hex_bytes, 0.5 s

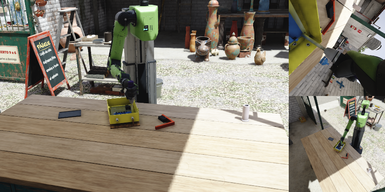R -121 635 1626, -35 9 -93, 94 9 -34, 0, tips 37 65 101, 19 34 72, 5 33 71, -9 30 67. Base. Camera 1590, -1 37 93, 100 3 0

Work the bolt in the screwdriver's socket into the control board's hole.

800800800800800800FFF800800800800800800800800800800800800800800800
